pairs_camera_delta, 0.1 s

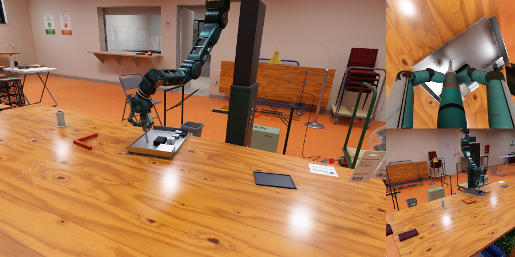R -229 -13 1135, 1 82 58, 97 -16 21, 23, tips 0 -20 136, 18 10 136, -17 10 136. Base. Camera 494, 5 -94 -34

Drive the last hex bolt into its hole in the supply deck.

position x=+1 y=-1 z=+0 grip=-15 thumb thumb_x=+0 thumb_y=+9 thumb_z=-5 index index_x=-25 index_y=-8 index_z=-21 middle middle_x=+24 middle_y=-9 middle_z=-19 | base forward=+0 left=+0 turn_left=+0.0
